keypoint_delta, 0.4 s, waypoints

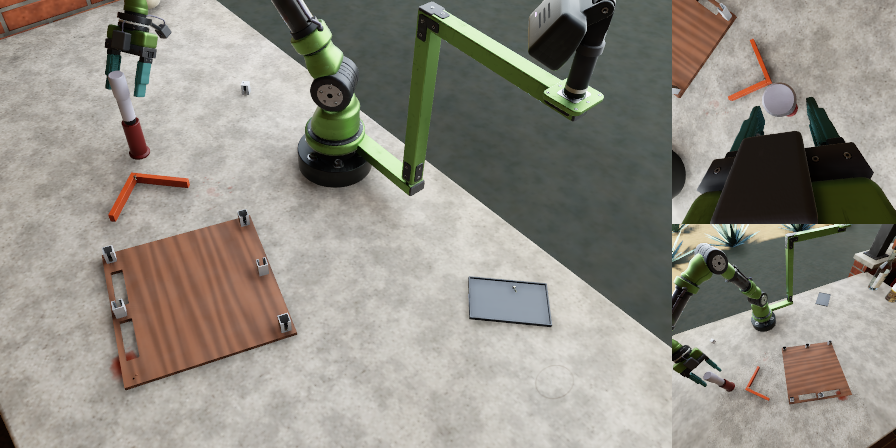R -455 798 1129, -22 82 -53, -93 0 38, 62. Camera 970, 0 74 68, 100 0 0

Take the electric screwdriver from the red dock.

R487513470
